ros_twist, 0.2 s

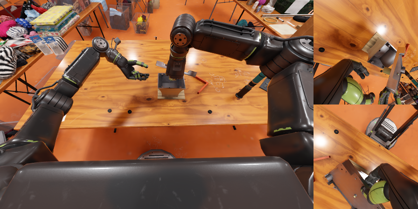R 510 -114 242, 74 -9 -67, -67 6 -74, 0, tips 17 45 121, 18 58 125, 4 56 125, -12 53 123, -27 52 109. L 520 43 233, -26 -97 0, 1 -1 100, 44, tips 15 -18 124, 24 -76 125, 6 -76 125, -10 -40 66, -21 -39 60. Base. Head -1 58. Camera 93 -2 602, 52 -1 -85, -2 -100 0

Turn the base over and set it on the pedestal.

right_twist: {linear: {x: 0.011, y: -0.019, z: -0.014}, angular: {x: -0.15, y: 0.00, z: 0.68}}
right_gripper: {position: 0.000}
right_thumb: {thumb_x: 0.000, thumb_y: 0.000, thumb_z: 0.000}
right_index: {index_x: 0.000, index_y: 0.009, index_z: 0.005}
right_middle: {middle_x: 0.000, middle_y: 0.000, middle_z: 0.000}
right_ring: {ring_x: -0.001, ring_y: 0.007, ring_z: 0.005}
right_little: {little_x: 0.000, little_y: 0.006, little_z: 0.000}
left_twist: {linear: {x: 0.000, y: 0.000, z: 0.000}, angular: {x: 0.00, y: 0.00, z: 0.00}}
left_gripper: {position: 0.044}
left_thumb: {thumb_x: 0.000, thumb_y: 0.000, thumb_z: 0.000}
left_index: {index_x: 0.000, index_y: 0.000, index_z: 0.000}
left_middle: {middle_x: 0.000, middle_y: 0.000, middle_z: 0.000}
left_ring: {ring_x: 0.000, ring_y: 0.000, ring_z: 0.000}
left_little: {little_x: 0.000, little_y: 0.000, little_z: 0.000}
cmd_vel: {linear: {x: 0.000, y: 0.000}, angular: {z: 0.00}}
head: {pan: 0.00, tilt: 0.00}
